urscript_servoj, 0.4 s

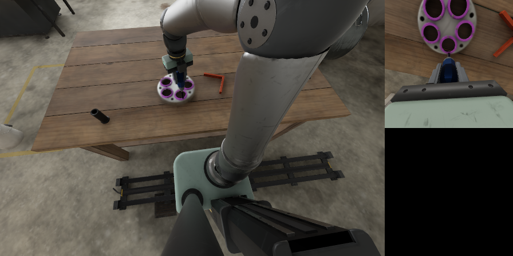R joints -11 9 9 113 -2 58 1, 439 139 181, 1 -1 -100, 34 -94 1, 33. Torso joints 403. Base. Camera -9 142 631, 40 -5 -91, -13 -99 0
servoj([-0.1986, 0.1594, 0.1548, 1.9711, -0.0382, 1.0101, 0.0249])
rq_move(178)
set_torso([0.403])
set_base([0.000, 0.000, 0.0000])

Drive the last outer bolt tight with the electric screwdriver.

servoj([-0.1979, 0.1727, 0.1546, 1.9840, -0.0360, 0.9884, 0.0237])
rq_move(201)
set_base([0.000, 0.000, 0.0002])
